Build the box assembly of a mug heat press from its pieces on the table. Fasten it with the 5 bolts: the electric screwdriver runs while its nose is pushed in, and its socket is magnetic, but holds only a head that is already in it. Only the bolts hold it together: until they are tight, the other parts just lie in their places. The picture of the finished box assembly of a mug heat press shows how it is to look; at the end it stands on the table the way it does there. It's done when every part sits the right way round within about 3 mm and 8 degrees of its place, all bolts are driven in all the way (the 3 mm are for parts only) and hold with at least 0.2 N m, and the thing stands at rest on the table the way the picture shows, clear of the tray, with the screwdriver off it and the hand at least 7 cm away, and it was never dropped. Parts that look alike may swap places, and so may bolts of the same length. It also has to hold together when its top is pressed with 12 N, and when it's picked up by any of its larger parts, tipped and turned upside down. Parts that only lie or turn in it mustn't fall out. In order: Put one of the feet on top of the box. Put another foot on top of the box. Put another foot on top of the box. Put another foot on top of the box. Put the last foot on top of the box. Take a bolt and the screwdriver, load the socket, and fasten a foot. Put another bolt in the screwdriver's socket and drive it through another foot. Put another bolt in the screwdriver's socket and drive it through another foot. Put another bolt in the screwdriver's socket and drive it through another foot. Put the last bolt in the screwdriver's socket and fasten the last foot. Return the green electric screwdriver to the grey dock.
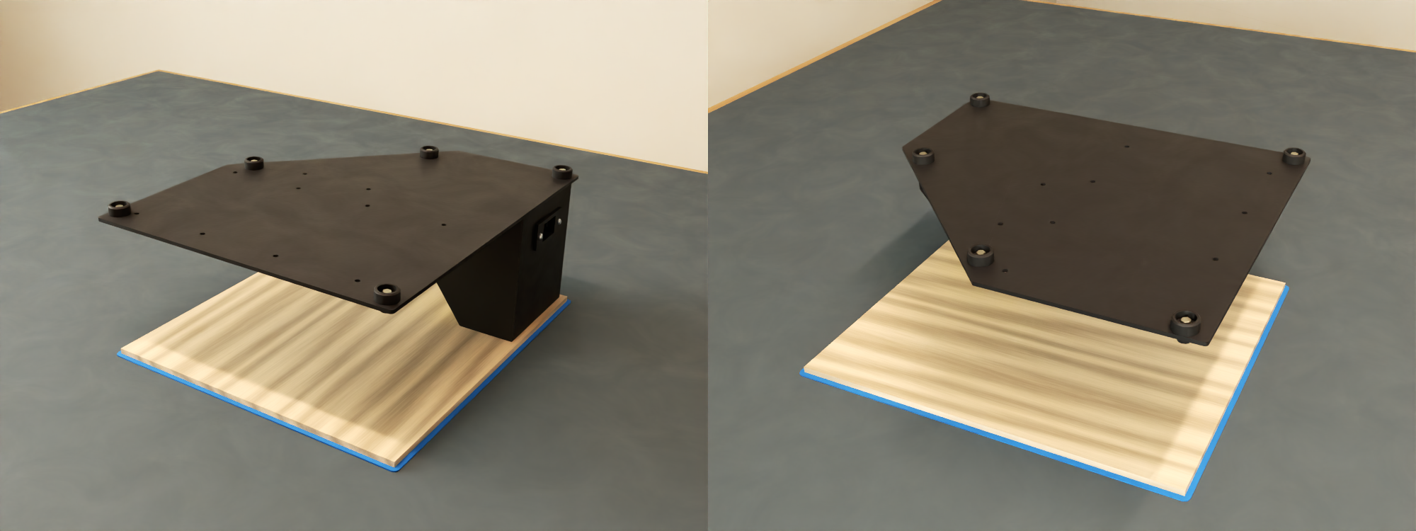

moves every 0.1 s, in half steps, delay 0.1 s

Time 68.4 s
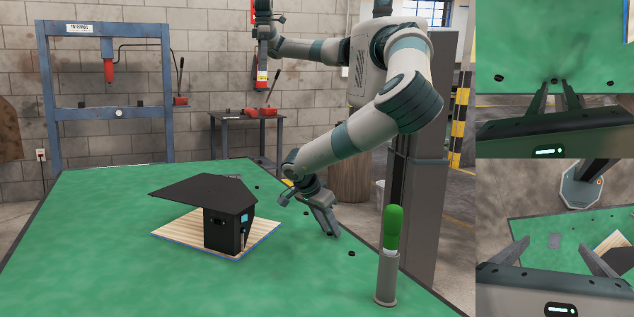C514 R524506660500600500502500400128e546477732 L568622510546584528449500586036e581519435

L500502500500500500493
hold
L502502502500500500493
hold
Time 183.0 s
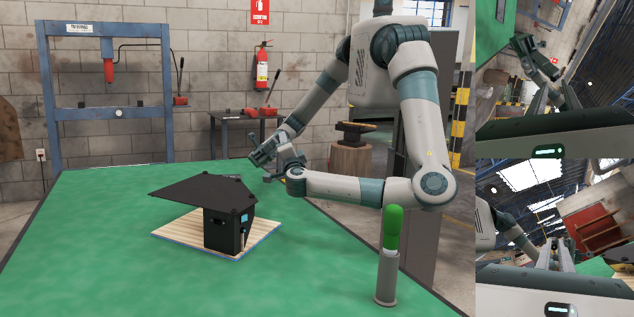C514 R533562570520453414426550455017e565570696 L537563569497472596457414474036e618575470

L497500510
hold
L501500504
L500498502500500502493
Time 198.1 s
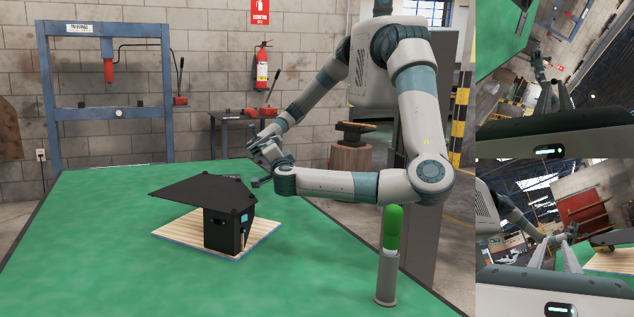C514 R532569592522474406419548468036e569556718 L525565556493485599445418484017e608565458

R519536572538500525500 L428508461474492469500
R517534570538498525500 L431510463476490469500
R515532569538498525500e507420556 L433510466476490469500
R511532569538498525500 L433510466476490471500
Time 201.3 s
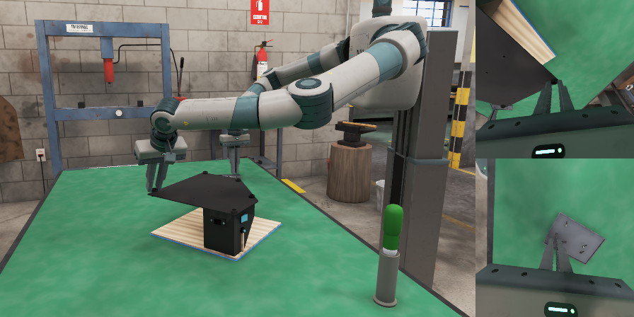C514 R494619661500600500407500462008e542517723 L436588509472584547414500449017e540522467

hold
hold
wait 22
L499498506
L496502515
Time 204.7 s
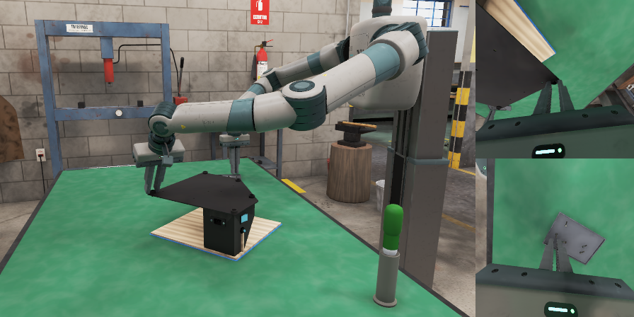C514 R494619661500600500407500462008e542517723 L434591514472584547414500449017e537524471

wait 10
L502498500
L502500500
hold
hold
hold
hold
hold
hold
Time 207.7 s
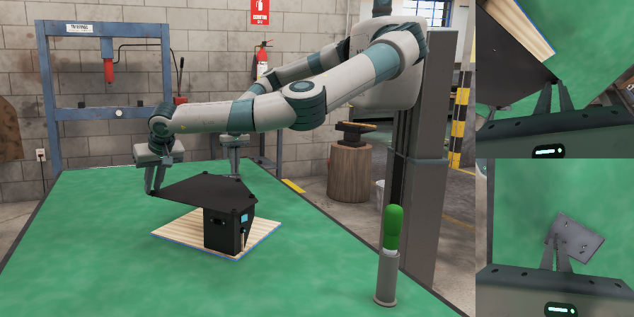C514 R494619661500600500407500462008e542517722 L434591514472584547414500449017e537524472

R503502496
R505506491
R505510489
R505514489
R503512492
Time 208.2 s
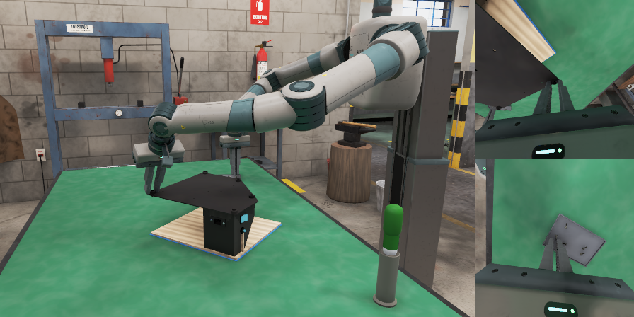C514 R495621660500600500407500462008e542518722 L434591514472584547414500449017e537524472

R501510496
R500506500
hold
R502502500
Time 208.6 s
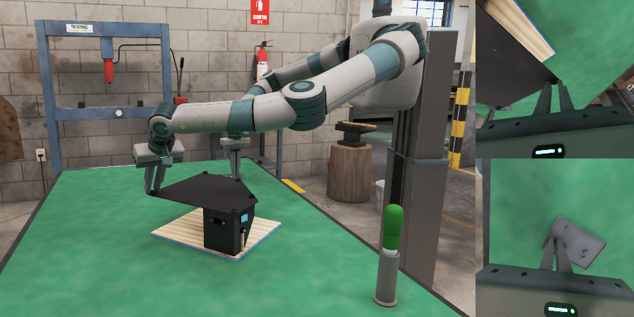C514 R495623659500600500407500462008e541519721 L434591514472584547414500449017e537524472

hold
hold
hold
hold
hold
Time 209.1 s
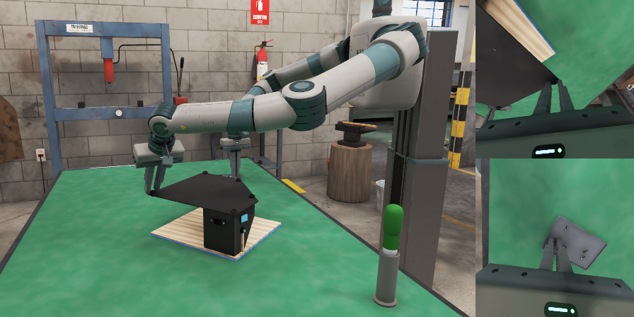C514 R495623659500600500407500462008e541520721 L434591514472584547414500449017e537524472

R502498500500500500492
hold
hold
hold
hold
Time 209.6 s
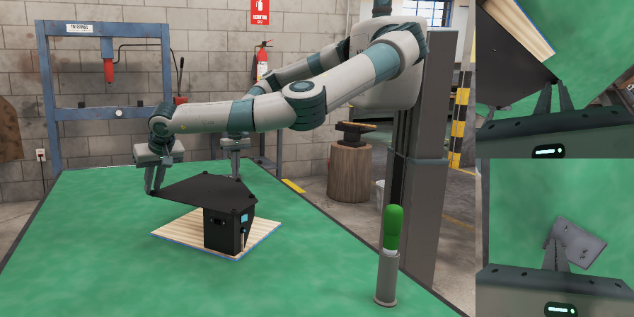C514 R495623659500600500407500462002e541520721 L434591514472584547414500449017e537524472

hold
hold
hold
hold
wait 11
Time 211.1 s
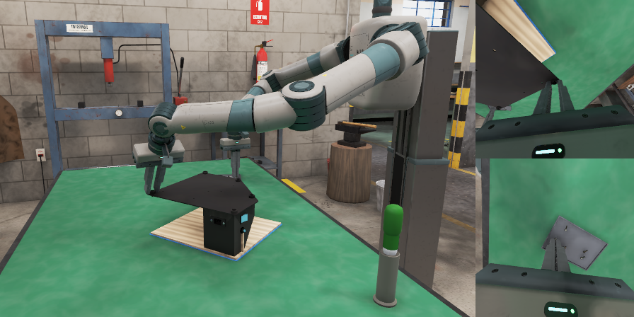C514 R495623659500600500407500462002e541520721 L434591514472584547414500449017e537524472

hold
hold
hold
hold
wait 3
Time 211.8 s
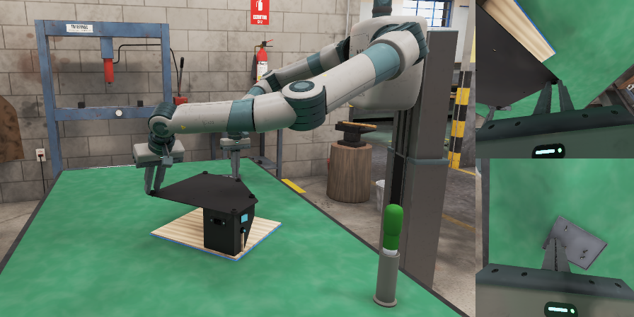C514 R495623659500600500407500462002e541520721 L434591514472584547414500449017e537524472

hold
hold
hold
hold
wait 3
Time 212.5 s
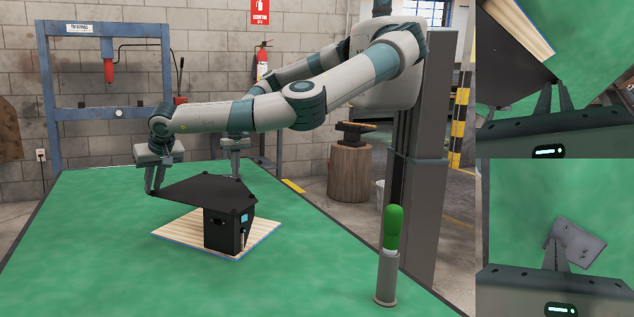C514 R495623659500600500407500462002e541520721 L434591514472584547414500449017e537524472

hold
hold
hold
hold
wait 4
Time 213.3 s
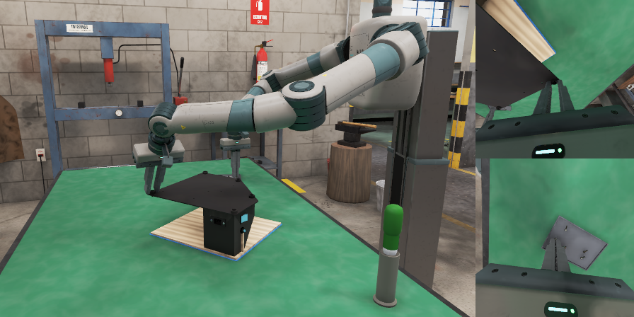C514 R495623659500600500407500462002e541520721 L434591514472584547414500449017e537524472

hold
hold
hold
hold
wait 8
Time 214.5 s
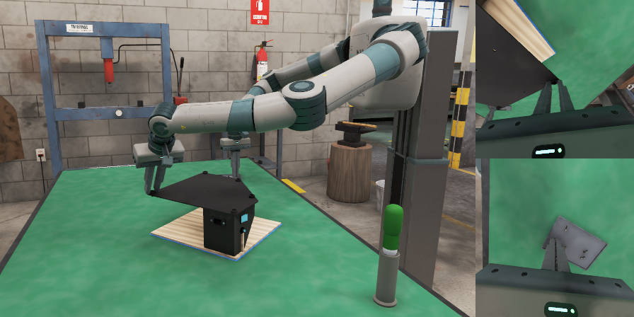C514 R495623659500600500407500462002e541520721 L434591514472584547414500449017e537524472

hold
hold
hold
hold
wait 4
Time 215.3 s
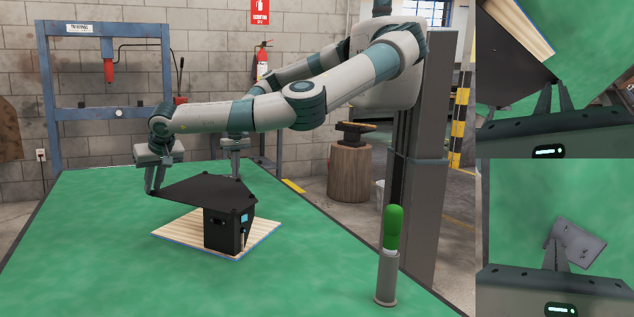C514 R495623659500600500407500462002e541520721 L434591514472584547414500449017e537524472

hold
hold
hold
hold
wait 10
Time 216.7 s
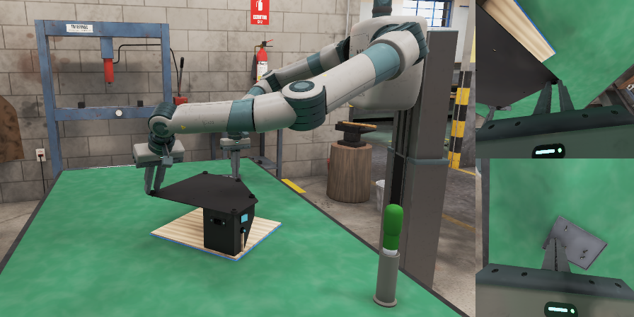C514 R495623659500600500407500462002e541520721 L434591514472584547414500449017e537524472

hold
hold
hold
hold
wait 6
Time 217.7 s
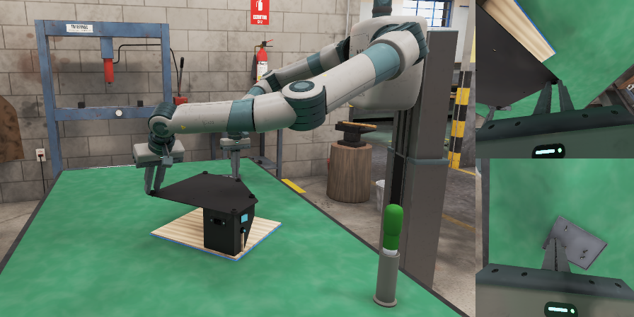C514 R495623659500600500407500462002e541520721 L434591514472584547414500449017e537524472

hold
hold
hold
hold
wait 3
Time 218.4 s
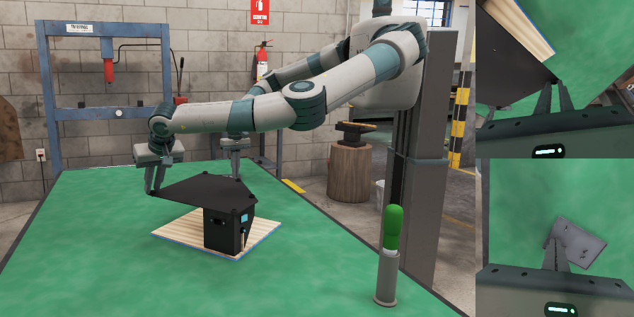C514 R495623659500600500407500462002e541520721 L434591514472584547414500449017e537524472

hold
hold
hold
hold
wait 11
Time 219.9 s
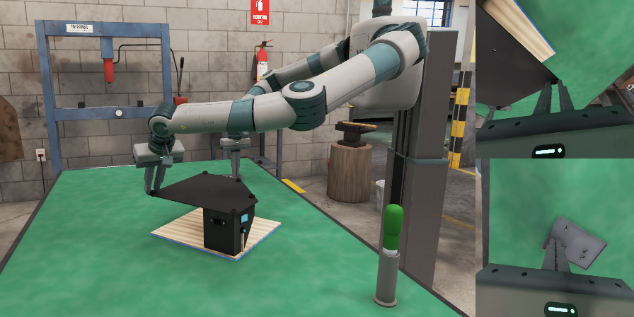C514 R495623659500600500407500462002e541520721 L434591514472584547414500449017e537524472

L502500500500500500515
L502500500500500500513
hold
hold
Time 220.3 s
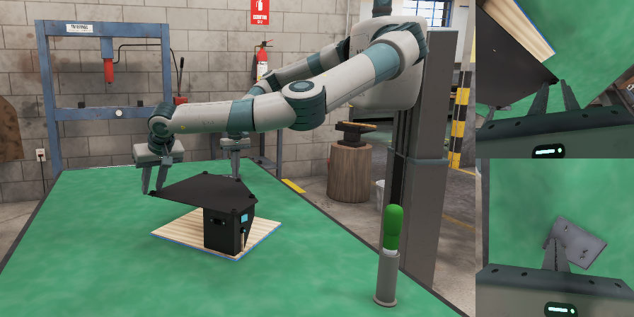C514 R495623659500600500407500462002e541520721 L434591514472584547414500449031e537524472

L504492499
L508474499
L523454489498502502500
L552436469494506503500
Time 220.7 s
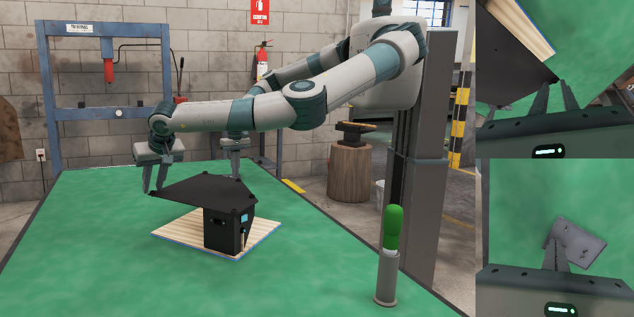C514 R495623659500600500407500462002e541520721 L434589514473584547414500449030e537523471

L580436451492508503500e558466418
L597440441490512501500
L605450440488514502500
L607458440486518502500
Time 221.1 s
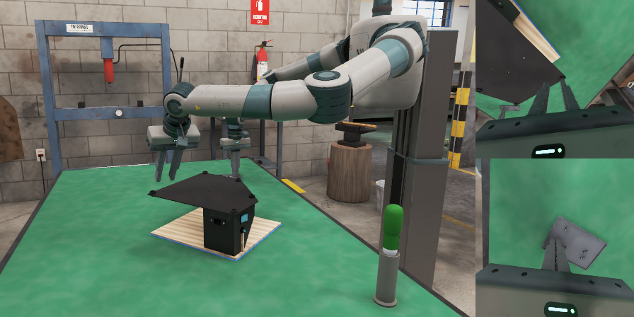C514 R495623658500600500407500462002e541519721 L447578505473586543412496454030e547518457

L609464437486520502500
L609464437486522502500
L611464435484522500500
L609462437484522500500
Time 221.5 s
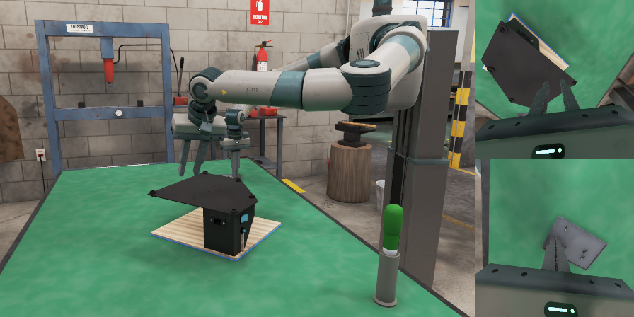C514 R495623658500600500407500462002e541519720 L466572494476589538407490465030e562512443

L609462437484524500534
L609464437484526500500
L611466437482526498500
L613470435482526498500
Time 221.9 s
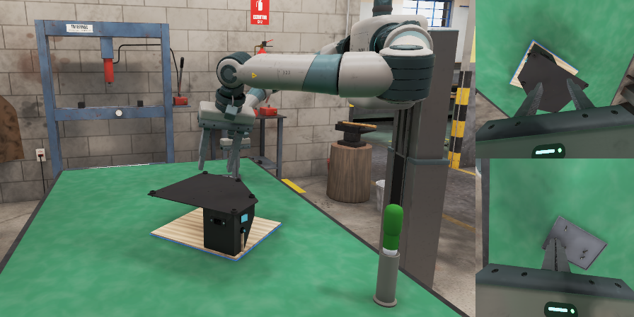C514 R495623658500600500407500462002e541519720 L485565483480593532403486479064e577505434

L613474435482526498500
L612478433484528498500
L610480433483528496500
L610484433483528496500
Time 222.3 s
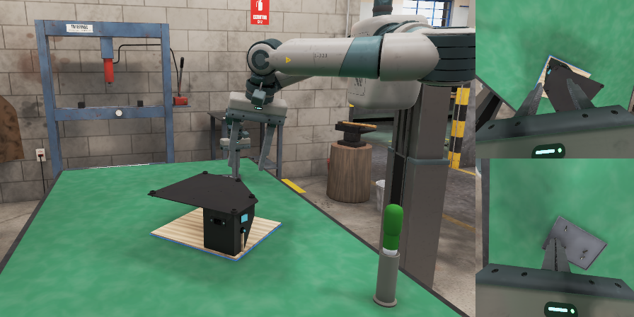C514 R495623658500600500407500462002e541519720 L504561471484596524401485497064e593497427

L612488433483528496500
L612492433483528496500
L612494433485526496500
L613496435485526494500e591456498
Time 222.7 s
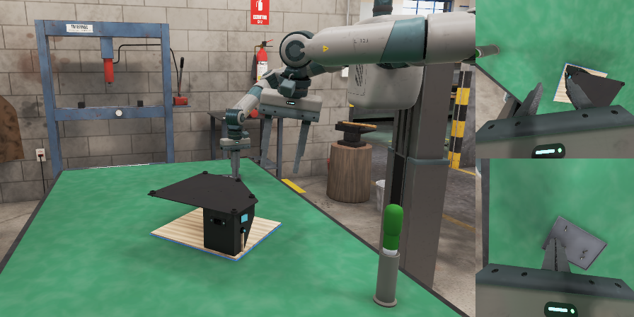C514 R495623658500600500407500462002e541519720 L521560460489598517402486513064e611488424

Re493498495 L613496435485526494500
L611498435487524494500e590458509
L611498435487522496500
L611502435489522495500
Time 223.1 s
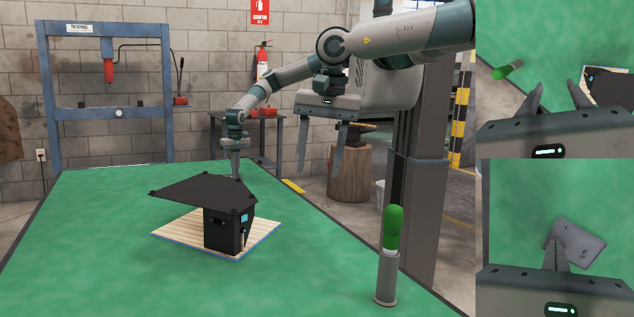C514 R495623658500600500407500462002e541519720 L543559447494599509405491531064e628478424

L613498435489520495500e587452521
L613502435491518493500
L607504438491516495500
L596510443493514495500
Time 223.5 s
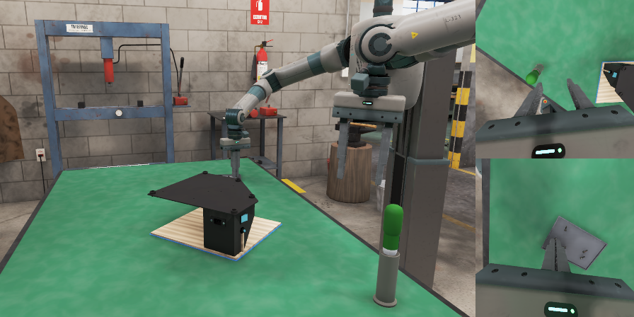C514 R495623658500600500407500462002e541519720 L563560435497600503410496543064e644470428

R500500502 L577510456494510497500
L553516471496506497500
L530516486
L513510494
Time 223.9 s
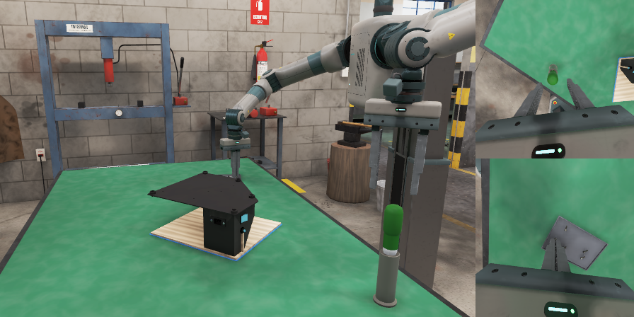C514 R495623658500600500407500462002e541519720 L575563427499600500412499548064e654464432

hold
hold
hold
hold
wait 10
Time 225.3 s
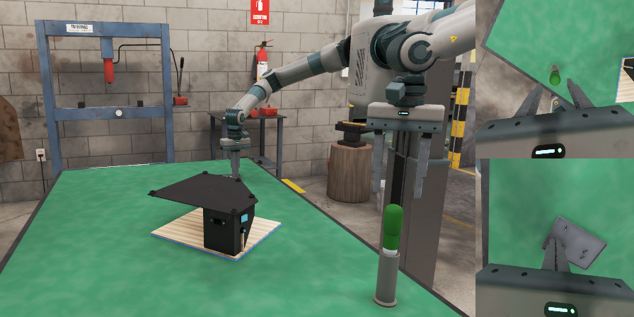C514 R495623658500600500407500462002e541519720 L576564427500600500412500548064e655463433

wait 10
L502506502
L502522504e493514495
L501548504
L498576502
L500592502
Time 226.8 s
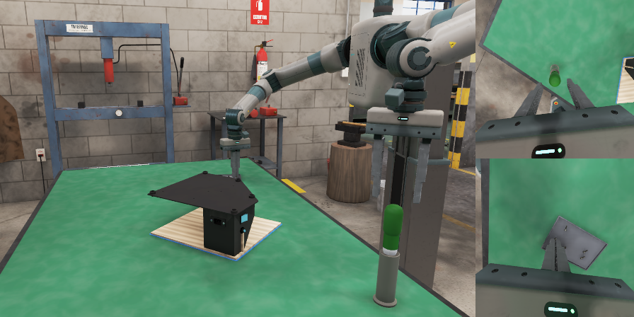C514 R495623658500600500407500462002e541519720 L576566427500600500412500548064e654465432

L500594502
L502578502
L502558502
L502538502
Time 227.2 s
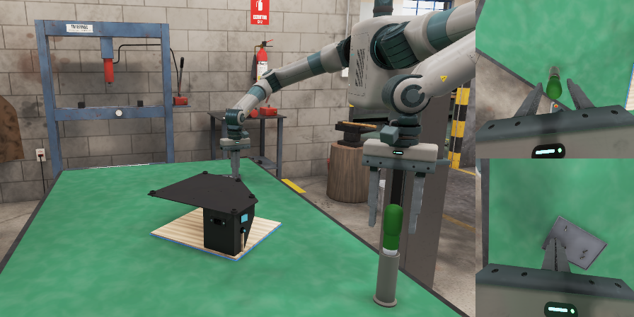C514 R495623658500600500407500462002e541519720 L575582427500600500412500548064e647469429

L502522502
L502512502
L502506502
L502504502
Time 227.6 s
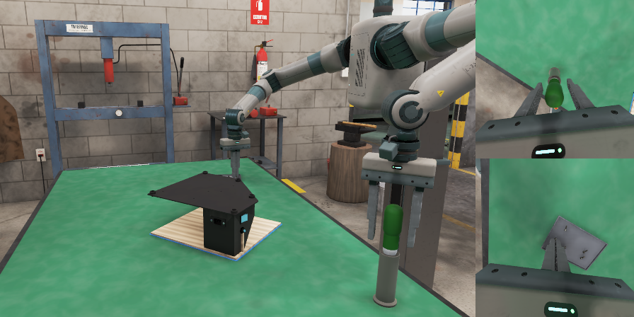C514 R495623658500600500407500462002e541519720 L576590427500600500412500548064e644471428

hold
hold
hold
L502496502500500500460
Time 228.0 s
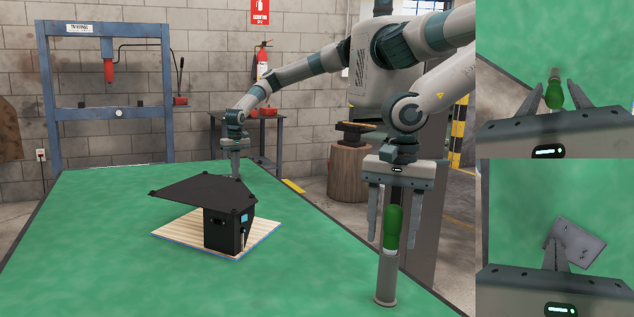C514 R495623658500600500407500462002e541519720 L576590427500600500412500548064e643471428

L502496502500500500460
L502496502500500500460
L502498504500500502490
L502498504500500502490
